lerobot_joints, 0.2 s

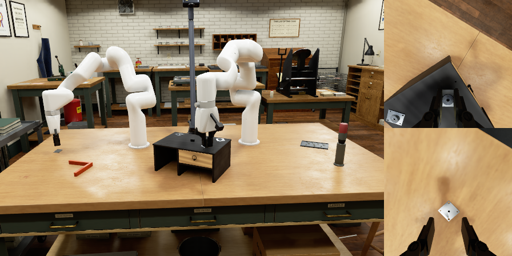R joints 33 -29 -114 129 -38 45 10, 122 -780 68, 0 0 -100, -91 -42 0, 48. L joints 37 20 -5 99 0 61 60, 536 33 178, 1 3 -100, 47 -88 -2, 19. Camera 1756 -84 585, -96 4 -27, 5 100 -1
{"right_j1.pos": 33.1, "right_j2.pos": -28.7, "right_j3.pos": -114.4, "right_j4.pos": 129.4, "right_j5.pos": -38.1, "right_j6.pos": 44.8, "right_j7.pos": 10.1, "right_grip.pos": 53, "left_j1.pos": 36.7, "left_j2.pos": 20.1, "left_j3.pos": -4.7, "left_j4.pos": 99.3, "left_j5.pos": -0.2, "left_j6.pos": 60.9, "left_j7.pos": 60.2, "left_grip.pos": 22}

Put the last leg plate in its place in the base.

{"right_j1.pos": 33.1, "right_j2.pos": -28.7, "right_j3.pos": -114.4, "right_j4.pos": 129.4, "right_j5.pos": -38.1, "right_j6.pos": 44.8, "right_j7.pos": 10.1, "right_grip.pos": 53, "left_j1.pos": 36.3, "left_j2.pos": 21.5, "left_j3.pos": -5.0, "left_j4.pos": 98.6, "left_j5.pos": -0.7, "left_j6.pos": 60.1, "left_j7.pos": 59.8, "left_grip.pos": 0}
